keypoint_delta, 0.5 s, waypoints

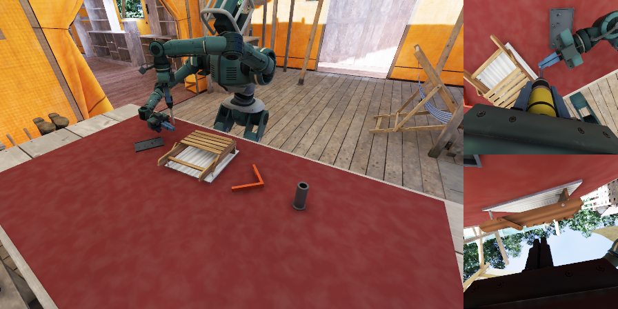R -317 490 942, 81 17 -56, 57 0 82, 2. L -301 332 942, 0 100 0, -18 0 98, 34. Base. Camera 598, -1 57 82, 100 2 0

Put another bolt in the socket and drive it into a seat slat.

R496500504498500497503500504 L499502499505500466493500533 B500500500
